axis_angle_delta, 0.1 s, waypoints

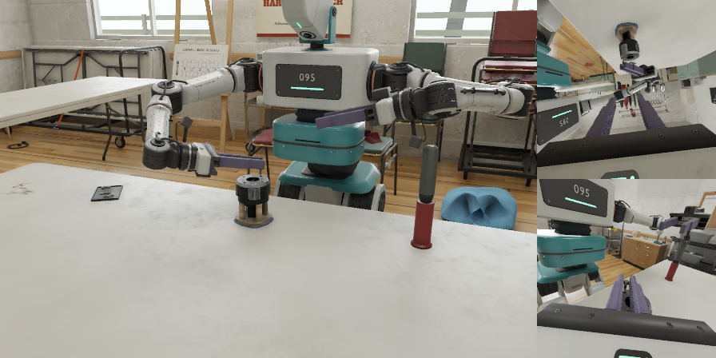R 413 -28 148, -66 73 -18, 74 67 1, 13. L 410 149 273, 0 -97 -26, 100 0 0, 50. Base. Camera 1467 507 515, -85 -41 -33, -43 90 -1

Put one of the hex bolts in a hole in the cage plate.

right position: 0.0 0.1 -0.4; rotation: -1.00 0.06 -0.07 0.6; gripper: 0.0
left position: 0.0 0.0 0.0; rotation: -0.30 -0.21 0.93 0.4
base: 0.0 0.0 0.0
